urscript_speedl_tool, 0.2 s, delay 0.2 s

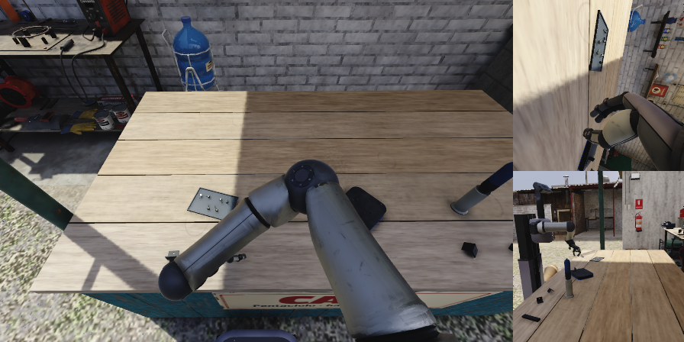R -40 577 216, 69 72 5, -8 0 100, 20, tips 12 23 104, 19 56 106, 5 55 105, -9 34 55. Base. Head 0 50. Camera 647, 0 77 64, 100 0 0

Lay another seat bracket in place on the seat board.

speedl(in_tool([0.003, 0.002, 0.000, 0.00, 0.00, 0.00]), a=5)
rq_move(190)
set_thumb([0.000, 0.000, 0.000])
set_index([0.000, 0.000, 0.000])
set_middle([0.000, 0.000, 0.000])
set_ring([0.000, 0.000, 0.000])
set_base([0.000, 0.273, 0.01])
set_head([0.00, 0.00])
